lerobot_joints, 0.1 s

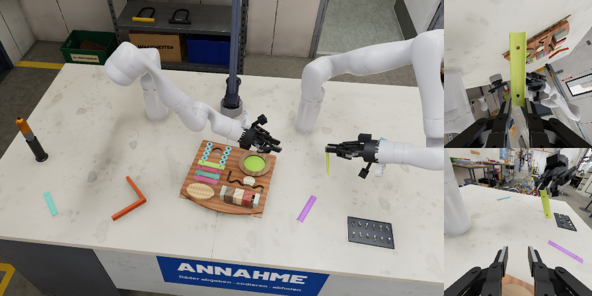R joints 12 57 -43 122 43 -31 30, 310 185 132, -6 90 -43, 98 14 14, 33. L joints -48 51 -14 93 -24 97 -2, 357 381 191, -31 -88 -36, 81 -45 38, 21. Camera 1191 88 1103, -65 -7 -75, -11 99 0
{"right_j1.pos": 11.5, "right_j2.pos": 57.4, "right_j3.pos": -43.1, "right_j4.pos": 122.4, "right_j5.pos": 43.4, "right_j6.pos": -31.5, "right_j7.pos": 30.2, "right_grip.pos": 39, "left_j1.pos": -47.7, "left_j2.pos": 51.5, "left_j3.pos": -13.7, "left_j4.pos": 93.1, "left_j5.pos": -24.4, "left_j6.pos": 96.7, "left_j7.pos": -1.7, "left_grip.pos": 25}

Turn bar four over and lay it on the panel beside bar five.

{"right_j1.pos": 13.8, "right_j2.pos": 61.7, "right_j3.pos": -40.6, "right_j4.pos": 125.2, "right_j5.pos": 37.7, "right_j6.pos": -44.8, "right_j7.pos": 41.5, "right_grip.pos": 39, "left_j1.pos": -47.1, "left_j2.pos": 54.4, "left_j3.pos": -15.8, "left_j4.pos": 94.2, "left_j5.pos": -26.6, "left_j6.pos": 98.9, "left_j7.pos": -0.7, "left_grip.pos": 20}
